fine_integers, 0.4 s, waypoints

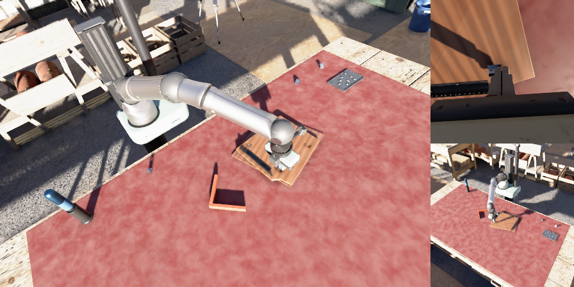R 695 287 47, -1 15 -99, 100 5 0, 0. Base. Camera 1002 -105 808, -57 27 -77, 58 80 -15
69467,28656,4693,-20896,-21950,-1530,3,0,0,0

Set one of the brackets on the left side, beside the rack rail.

69508,27967,3948,-20852,-21893,-1529,27,-1,4,0
